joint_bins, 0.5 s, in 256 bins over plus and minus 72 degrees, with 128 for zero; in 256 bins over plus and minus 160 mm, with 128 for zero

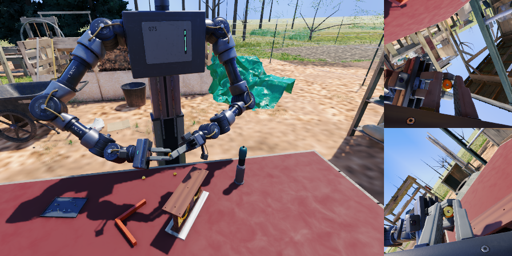R joints 35 44 -94 95 32 24 -92, 469 -102 243, 46 88 8, 70 -30 -64, 17. L joints 21 20 -63 95 -4 -1 -13, 470 -82 234, 45 -89 -9, 71 29 64, 17. Torso joints 907. Base. Camera 1040 -177 665, -84 26 -48, 30 95 -2

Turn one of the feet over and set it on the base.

128 128 128 128 128 128 128 73 128 128 128 128 128 128 128 1 128 128 128 128
